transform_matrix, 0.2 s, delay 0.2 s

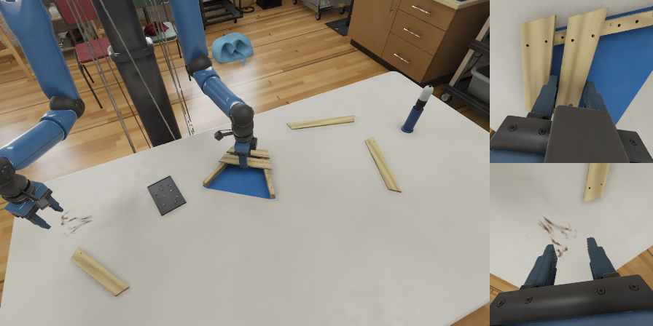R 433 -380 123, 0 1 -100, 81 -59 -1, 48. L 404 270 42, -3 1 -100, 82 -58 -3, 44. Base. Camera 1053 51 832, -61 20 -76, 38 92 -6
right matrix: 0.593 0.805 -0.003 0.433 0.805 -0.593 0.007 -0.380 0.003 -0.006 -1.000 0.123; gripper: 0.048
left matrix: 0.579 0.815 -0.026 0.404 0.815 -0.579 0.007 0.270 -0.009 -0.025 -1.000 0.042; gripper: 0.044
base: 0.000 0.000 0.000

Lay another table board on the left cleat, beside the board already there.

right matrix: 0.593 0.805 -0.003 0.433 0.805 -0.593 0.007 -0.380 0.003 -0.007 -1.000 0.123
left matrix: 0.578 0.796 -0.177 0.404 0.816 -0.566 0.119 0.269 -0.005 -0.213 -0.977 0.045
